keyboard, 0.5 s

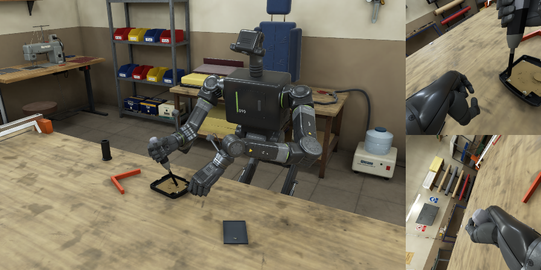R -181 519 1085, -3 -12 -99, -96 27 0, 0, tips 35 64 103, 20 37 69, 6 35 69, -9 31 65, -21 29 63. L -24 675 1058, -17 97 20, 78 0 62, 3, tips 17 -34 106, 18 -60 108, 7 -43 74, -10 -40 66, -21 -39 59. Base. Camera 734, -1 39 92, 100 2 0

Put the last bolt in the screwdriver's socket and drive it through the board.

R> r5 w1 thumb 1 -1 1 middle -1 -1 -1
